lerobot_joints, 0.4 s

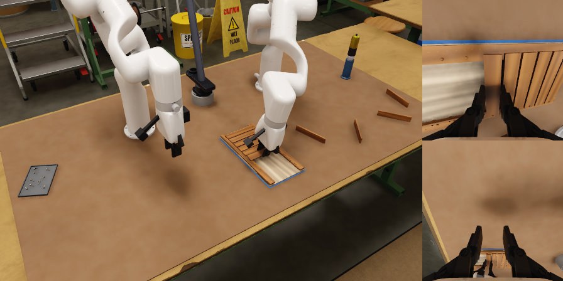R joints 35 -20 -36 139 -14 58 98, 432 -345 192, 0 0 -100, -100 -2 0, 36. L joints 35 30 2 107 9 54 -58, 454 3 43, -22 -1 -97, -97 -2 22, 25. Camera 1213 -668 900, -67 39 -64, 51 86 -1
{"right_j1.pos": 35.5, "right_j2.pos": -20.1, "right_j3.pos": -35.6, "right_j4.pos": 139.5, "right_j5.pos": -13.7, "right_j6.pos": 57.9, "right_j7.pos": 97.9, "right_grip.pos": 40, "left_j1.pos": 35.3, "left_j2.pos": 29.8, "left_j3.pos": 1.7, "left_j4.pos": 107.2, "left_j5.pos": 8.6, "left_j6.pos": 53.8, "left_j7.pos": -58.0, "left_grip.pos": 28}

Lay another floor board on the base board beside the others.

{"right_j1.pos": 35.5, "right_j2.pos": -20.1, "right_j3.pos": -35.6, "right_j4.pos": 139.5, "right_j5.pos": -13.7, "right_j6.pos": 57.9, "right_j7.pos": 97.9, "right_grip.pos": 40, "left_j1.pos": 35.2, "left_j2.pos": 29.6, "left_j3.pos": 1.7, "left_j4.pos": 107.2, "left_j5.pos": 8.5, "left_j6.pos": 54.1, "left_j7.pos": -58.0, "left_grip.pos": 44}
